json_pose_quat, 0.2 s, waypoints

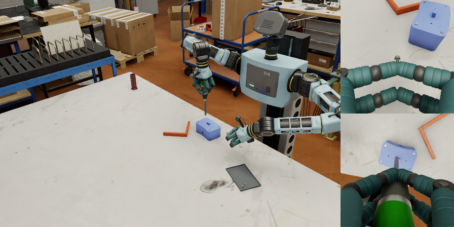R 422 -116 265, -4 5 -100, 17 -98 -5, 0, tips 20 -5 125, 19 5 126, -19 11 128, -19 -15 130. L 443 72 86, 18 -78 -59, -97 -25 3, 0, tips 19 5 108, 19 -4 108, -19 -5 109, -19 5 108. Base. Camera 1353 833 929, -52 -69 -51, -78 63 -6
{"right": {"position": [0.422, -0.116, 0.265], "rotation": [0.024, -0.996, -0.088, 0.017], "gripper": 0.000, "thumb": [0.020, -0.005, 0.125], "index": [0.019, 0.005, 0.126], "middle": [-0.019, 0.011, 0.128], "ring": [-0.019, -0.015, 0.130]}, "left": {"position": [0.443, 0.072, 0.086], "rotation": [0.286, 0.708, -0.543, 0.349], "gripper": 0.000, "thumb": [0.019, 0.005, 0.108], "index": [0.019, -0.004, 0.108], "middle": [-0.019, -0.005, 0.109], "ring": [-0.019, 0.005, 0.108]}, "base": [0.000, 0.000, 0.000]}

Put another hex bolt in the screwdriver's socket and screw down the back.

{"right": {"position": [0.434, -0.082, 0.268], "rotation": [0.062, -0.994, -0.088, 0.019], "thumb": [0.018, 0.010, 0.117], "index": [0.019, -0.022, 0.107], "middle": [-0.019, -0.023, 0.104], "ring": [-0.019, 0.022, 0.104]}, "left": {"position": [0.440, 0.044, 0.091], "rotation": [0.331, 0.662, -0.547, 0.392], "thumb": [0.019, 0.000, 0.104], "index": [0.019, 0.003, 0.102], "middle": [-0.019, 0.004, 0.102], "ring": [-0.019, -0.003, 0.102]}}
